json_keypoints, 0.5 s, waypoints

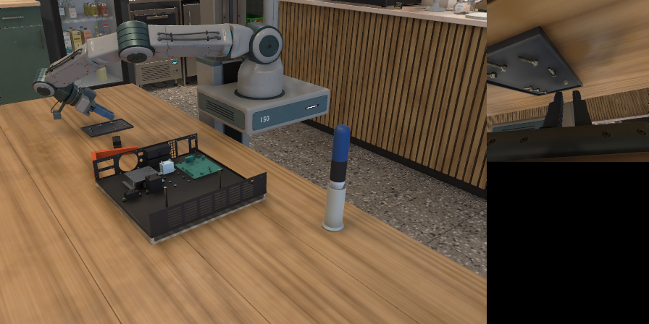R -276 -389 795, 13 78 -61, -97 22 7, 14. Base. Camera 1146 -867 1304, -73 54 -43, 59 81 0
{"arm": {"points": [-291.7, -482.4, 868.5, -259.2, -392.8, 793.8, -292.2, -385.2, 796.2]}, "base": [0.0, 0.0, 0.000]}

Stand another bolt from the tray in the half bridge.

{"arm": {"points": [-291.7, -481.8, 865.9, -259.5, -392.4, 790.7, -292.5, -384.9, 793.1]}}
